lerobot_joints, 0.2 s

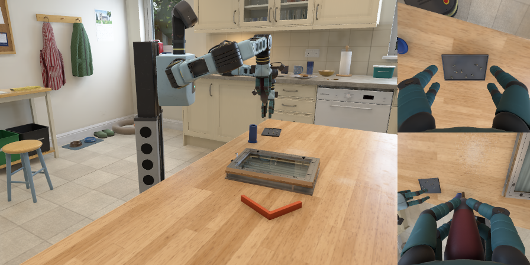R joints 112 49 -93 112 -72 84 -5, 446 -125 273, 12 21 -97, -36 -90 -24, 8, tips 19 -12 129, 19 12 129, -19 11 128, -19 -12 129. L joints 83 36 -87 88 84 -89 -56, 521 153 110, 1 0 -100, 31 95 0, 92, tips 19 54 131, 19 -54 131, -19 -55 131, -19 54 131. Torso joints 636. Base. Camera 198 -1501 485, -4 96 -28, 100 3 -1
{"right_j1.pos": 112.4, "right_j2.pos": 49.4, "right_j3.pos": -93.0, "right_j4.pos": 111.6, "right_j5.pos": -72.2, "right_j6.pos": 83.8, "right_j7.pos": -4.9, "right_grip.pos": 7, "right_thumb_x.pos": 18.8, "right_thumb_y.pos": -12.0, "right_thumb_z.pos": 129.4, "right_index_x.pos": 18.6, "right_index_y.pos": 11.8, "right_index_z.pos": 128.8, "right_middle_x.pos": -18.6, "right_middle_y.pos": 11.3, "right_middle_z.pos": 128.5, "right_ring_x.pos": -18.6, "right_ring_y.pos": -11.7, "right_ring_z.pos": 129.4, "left_j1.pos": 83.4, "left_j2.pos": 36.2, "left_j3.pos": -86.6, "left_j4.pos": 88.2, "left_j5.pos": 84.2, "left_j6.pos": -89.0, "left_j7.pos": -56.0, "left_grip.pos": 82, "left_thumb_x.pos": 18.6, "left_thumb_y.pos": 53.8, "left_thumb_z.pos": 131.2, "left_index_x.pos": 18.6, "left_index_y.pos": -54.1, "left_index_z.pos": 131.1, "left_middle_x.pos": -18.6, "left_middle_y.pos": -54.6, "left_middle_z.pos": 131.3, "left_ring_x.pos": -18.6, "left_ring_y.pos": 54.3, "left_ring_z.pos": 131.3, "t1.pos": 635.8, "forward.pos": 0.0, "left.pos": 0.0, "turn_left.pos": 0.0}

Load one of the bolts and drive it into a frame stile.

{"right_j1.pos": 112.5, "right_j2.pos": 49.4, "right_j3.pos": -92.9, "right_j4.pos": 111.6, "right_j5.pos": -72.1, "right_j6.pos": 83.9, "right_j7.pos": -4.9, "right_grip.pos": 0, "right_thumb_x.pos": 17.1, "right_thumb_y.pos": -1.8, "right_thumb_z.pos": 125.2, "right_index_x.pos": 21.6, "right_index_y.pos": -8.0, "right_index_z.pos": 117.8, "right_middle_x.pos": -15.6, "right_middle_y.pos": -6.7, "right_middle_z.pos": 119.5, "right_ring_x.pos": -15.6, "right_ring_y.pos": 7.3, "right_ring_z.pos": 119.5, "left_j1.pos": 81.1, "left_j2.pos": 35.4, "left_j3.pos": -87.8, "left_j4.pos": 85.1, "left_j5.pos": 82.7, "left_j6.pos": -86.0, "left_j7.pos": -82.6, "left_grip.pos": 64, "left_thumb_x.pos": 18.6, "left_thumb_y.pos": 41.8, "left_thumb_z.pos": 127.2, "left_index_x.pos": 18.6, "left_index_y.pos": -42.1, "left_index_z.pos": 128.1, "left_middle_x.pos": -18.6, "left_middle_y.pos": -43.6, "left_middle_z.pos": 129.3, "left_ring_x.pos": -18.6, "left_ring_y.pos": 43.3, "left_ring_z.pos": 129.3, "t1.pos": 635.9, "forward.pos": 0.0, "left.pos": 0.0, "turn_left.pos": 0.0}
